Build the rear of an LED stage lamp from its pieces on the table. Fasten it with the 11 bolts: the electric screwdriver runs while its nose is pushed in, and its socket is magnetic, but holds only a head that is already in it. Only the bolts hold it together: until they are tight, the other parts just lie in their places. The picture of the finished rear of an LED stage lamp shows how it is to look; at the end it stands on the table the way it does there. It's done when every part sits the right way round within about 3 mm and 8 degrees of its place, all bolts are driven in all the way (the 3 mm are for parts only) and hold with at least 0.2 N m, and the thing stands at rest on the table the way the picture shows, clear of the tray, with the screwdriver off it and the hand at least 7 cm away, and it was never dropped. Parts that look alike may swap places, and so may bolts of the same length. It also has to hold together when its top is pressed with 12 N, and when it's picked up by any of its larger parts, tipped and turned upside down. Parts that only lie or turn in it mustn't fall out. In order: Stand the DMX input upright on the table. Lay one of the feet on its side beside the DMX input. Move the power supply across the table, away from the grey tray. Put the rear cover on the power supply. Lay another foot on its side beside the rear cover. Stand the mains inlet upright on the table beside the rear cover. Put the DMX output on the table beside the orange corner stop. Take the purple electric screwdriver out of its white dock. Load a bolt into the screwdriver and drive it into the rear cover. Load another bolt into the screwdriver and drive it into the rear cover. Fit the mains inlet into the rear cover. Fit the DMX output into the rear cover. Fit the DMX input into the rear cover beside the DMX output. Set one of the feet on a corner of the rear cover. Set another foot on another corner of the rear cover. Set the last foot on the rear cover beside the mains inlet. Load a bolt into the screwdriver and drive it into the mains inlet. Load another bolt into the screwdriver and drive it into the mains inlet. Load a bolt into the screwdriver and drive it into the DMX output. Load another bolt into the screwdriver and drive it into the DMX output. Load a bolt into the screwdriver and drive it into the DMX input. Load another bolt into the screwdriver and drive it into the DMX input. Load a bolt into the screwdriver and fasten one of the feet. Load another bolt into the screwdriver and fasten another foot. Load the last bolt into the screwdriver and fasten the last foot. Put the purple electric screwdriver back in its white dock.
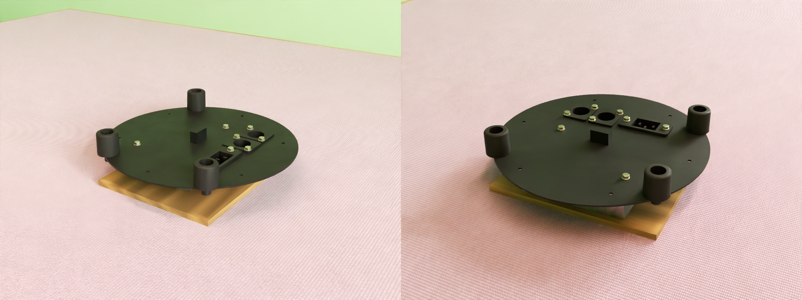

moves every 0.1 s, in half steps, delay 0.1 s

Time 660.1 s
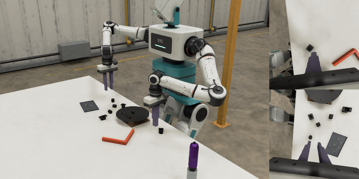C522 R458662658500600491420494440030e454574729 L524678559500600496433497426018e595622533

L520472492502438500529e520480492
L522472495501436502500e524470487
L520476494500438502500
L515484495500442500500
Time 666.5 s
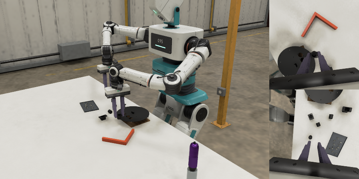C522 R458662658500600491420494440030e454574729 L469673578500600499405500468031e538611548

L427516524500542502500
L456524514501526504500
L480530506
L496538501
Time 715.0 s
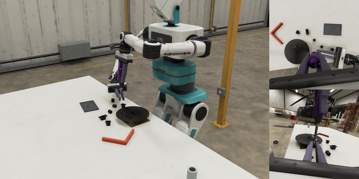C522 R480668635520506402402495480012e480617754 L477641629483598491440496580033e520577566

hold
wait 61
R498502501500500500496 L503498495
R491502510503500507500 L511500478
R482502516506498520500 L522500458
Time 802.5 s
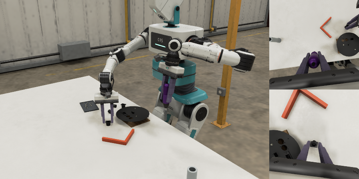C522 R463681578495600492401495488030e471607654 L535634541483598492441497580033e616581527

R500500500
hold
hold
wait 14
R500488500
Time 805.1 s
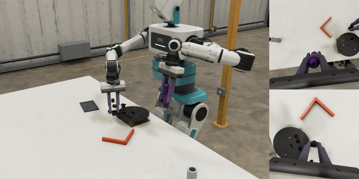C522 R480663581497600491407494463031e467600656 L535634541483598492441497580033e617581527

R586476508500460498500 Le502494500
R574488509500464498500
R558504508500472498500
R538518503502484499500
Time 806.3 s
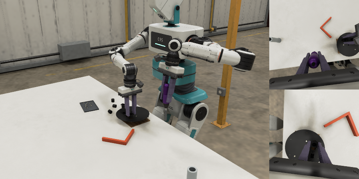C522 R496671583501600491420495441031e470606655 L535634541483598492441497580033e617580528

R500500500
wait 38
R498502500
R498506500502498500500
R498508500
R500506500
R502504500
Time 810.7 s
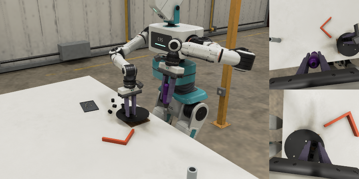C522 R496672583501600492420496440031e471606654 L535634541483598492441497580033e617580528

hold
R502504500500500500500
hold
hold
hold
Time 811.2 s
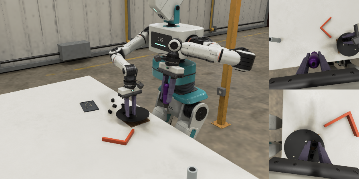C522 R496672583500600492420495440031e471606654 L535634541483598492441497580033e617580528

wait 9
R500502500
hold
R501502502
hold
R500504500
R500502500
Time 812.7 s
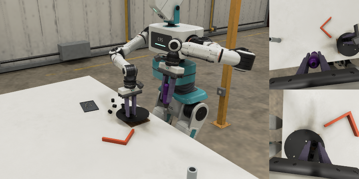C522 R496673583500600492420495440031e471606654 L535634541483598492441497580033e617580528

hold
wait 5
R500502500
R500506500
R500512498
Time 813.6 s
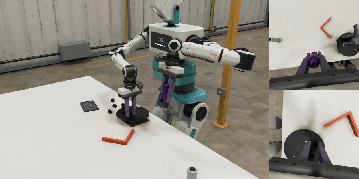C522 R496673583500600492420495440031e471606654 L535634541483598492441497580033e617580528

R500512500
R500510500
R500512500
R500512500
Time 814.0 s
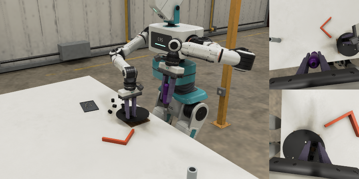C522 R496676583500600492420495440031e471607654 L535634541483598492441497580033e617580528

hold
R500500500500500500515
R500500500500500500509
hold
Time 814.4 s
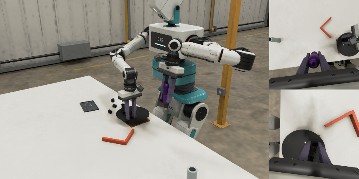C522 R496677583500600492420495440031e471608654 L535634541483598492441497580033e617580528

hold
hold
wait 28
R500498500
R500484500
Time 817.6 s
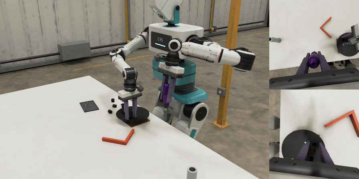C522 R496677583500600492420495440040e471608654 L535634541483598492441497580033e617580528

R501468502500502500507e494494501
R499458514500508500500
R493456529500516500500
R485470556500530500500
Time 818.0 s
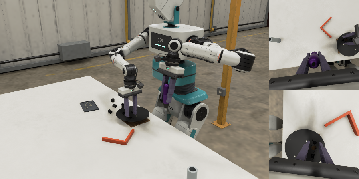C522 R496669585500600491418495444040e468606657 L535634541483598492441497580033e617581527

R481488582500544500500
R478494593500550500500
R479494596502552500500
R480496592502552499500
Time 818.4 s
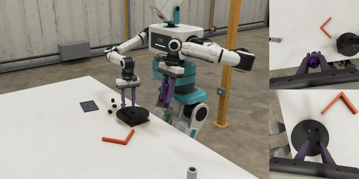C522 R491666604496600491402494479047e458608674 L535634541483598492441497580033e617581527

R480498592502552499500
R478496593502552500500
R476494591502550500500
R478500585502550499500
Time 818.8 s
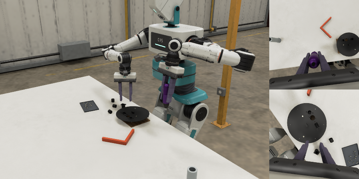C522 R486665620493600493401494513047e454610694 L535634541483598492441497580033e617581527

R481508572500546498500
R489522547500528500500
R494532523502508500500
R498532510
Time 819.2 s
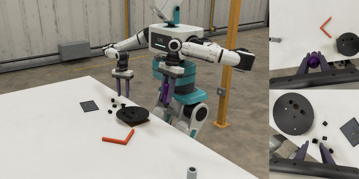C522 R482668633492600495408494540047e454612707 L535634541483598492441497580033e617581527

R499526504
R502514500
hold
hold
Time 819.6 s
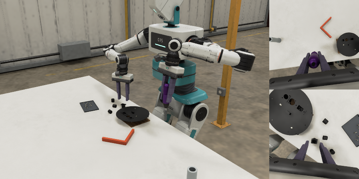C522 R482672634492600496408494539047e455613707 L535634541483598492441497580033e616581527

hold
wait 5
R500506500
R498518500
R498526500
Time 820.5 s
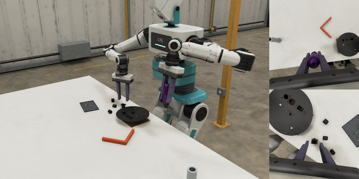C522 R481674633492600496408494539047e455614708 L535634541483598492441497580033e616581527

R500526502500502500500
R500526502
R500528500
R500522500
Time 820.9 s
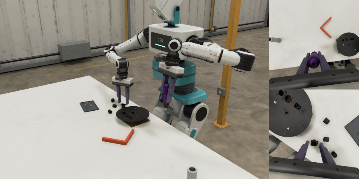C522 R481680633492600496409494540047e456616708 L535634541483598492441497580033e616581527

R500510500
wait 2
R500500500500500500460
R500500500500500500460
R500500500500500500460
hold
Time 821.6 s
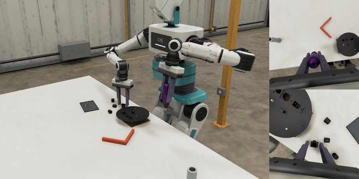C522 R481682633492600496408494540047e457617708 L535634541483598492441497580033e616581527

hold
R500500500500500500470
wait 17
R500498502
R500484500
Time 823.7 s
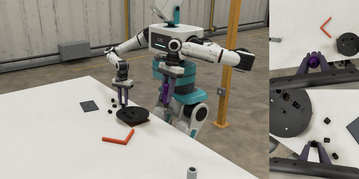C522 R481681634492600496408494540031e457617708 L535634541483598492441497580033e616581527

R499466498
R501450496
R502442490500498500500
R505448468500480500500
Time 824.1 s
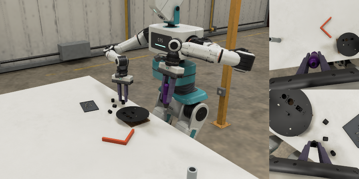C522 R481671632492600495408494539031e455613706 L535634541483598492441497580033e616581527

R509462443500462500500
R514474423500450500500
R518482414500444500500
R519484410500442502500
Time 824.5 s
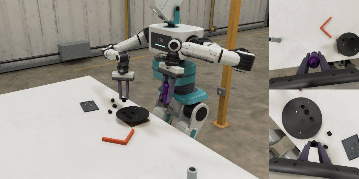C522 R485665618494600494400494504031e455609689 L535634541483598491441497580033e616581527

R520484408498442501500
R520484406498442501500
R520484408498444501500
R517494418498448501500
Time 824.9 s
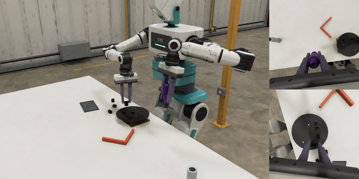C522 R491661599497600492408494461031e460604669 L535634541483598491441497580033e616581527

R514504433498454501500
R508514457498472500500
R503522480
R499532494
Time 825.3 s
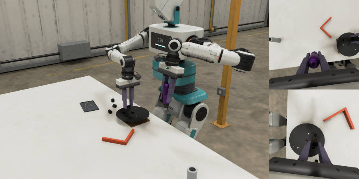C522 R493665589499600491419494441031e465603660 L535634541483598492441497580033e616581527

R497536497
R498530500
R498524500
R498514501
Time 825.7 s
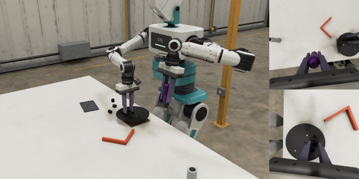C522 R492671589499600490419494442031e465606660 L535634541483598492441497580033e617581527

hold
hold
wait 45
R500502500501500502500
R500504500501498502500
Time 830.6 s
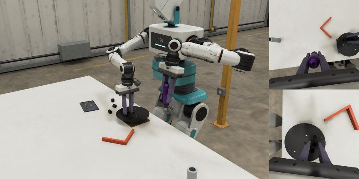C522 R492672589498600491419493442031e466606660 L535634541483598492441497580033e616581527

R500506500
hold
R500504500
hold
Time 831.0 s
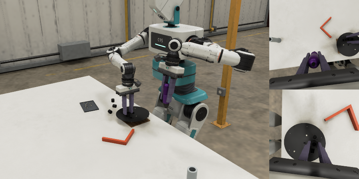C522 R492672589498600491420493441031e466606660 L535634541483598492441497580033e616581527

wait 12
R500502500
R500500500
R501500502
hold
R500502500
hold
R500502500
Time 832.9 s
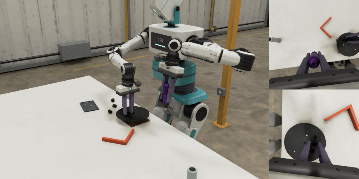C522 R492672589498600491420493441031e466606660 L535634541483598492441497580033e616581527

hold
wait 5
R500504500
R500510502
R500514500
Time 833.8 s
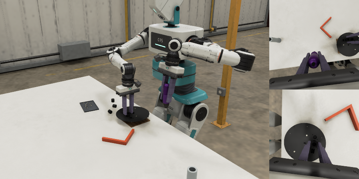C522 R492673589498600491420493441031e466607660 L535634541483598492441497580033e616581527

R500512500
R500512500
R500512500
R500508500
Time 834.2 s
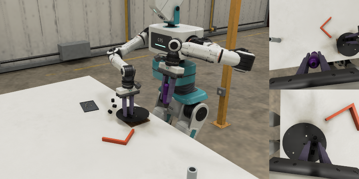C522 R492676589498600491420493441031e466608660 L535634541483598492441497580033e616581527

R500502500500500500515
R500500500500500500509
hold
hold
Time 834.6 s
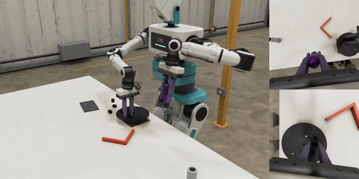C522 R492677589498600491420493441040e467608660 L535634541483598492441497580033e616581527

hold
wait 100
R500496500
R500482500
R500464500498502500503
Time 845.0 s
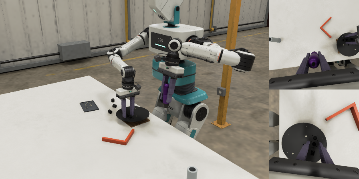C522 R492675589498600491420493441040e466608660 L535634541483598492441497580033e616581527

R495458505497514497500e489492514
R487462513493530494500
R480482522488550489500
R477500527486566482496
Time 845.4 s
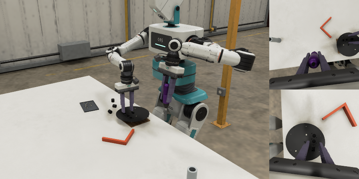C522 R490667590499599487411493455043e462607667 L535634541483598492441497580033e617581527

R473506528487574478500
R473506528487574476500
R473506528488574472506
R473504528490574471500
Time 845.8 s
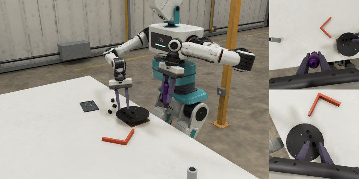C522 R482668596506596473402511517039e458615685 L535634541483598492441497580033e617581527

R475502529493572468500
R475502527496570464500
R473504528497570462500
R472504530499568461500
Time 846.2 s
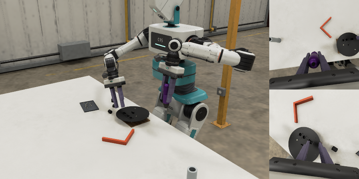C522 R474668601514592464432536564039e459621702 L535634541483598492441497580033e617581528

R470502530502566457500
R470502530502564455500
R472502530503562453500
R473502528506562450500
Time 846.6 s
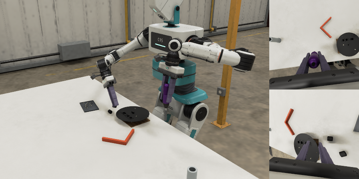C522 R466669608523587457479548585039e462624716 L535634541483598492441497580033e617581528

R473502528508560448500
R473502528509556447500
R473500528509554445500
R472500530512552441500
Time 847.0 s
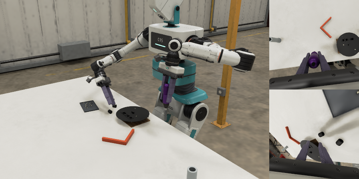C522 R457670615536578448538539584039e466626725 L535634541483598492441497580033e617581528

R475500527512548439500
R478504524511544443500
R484516515510530459500
R492526506506516477500
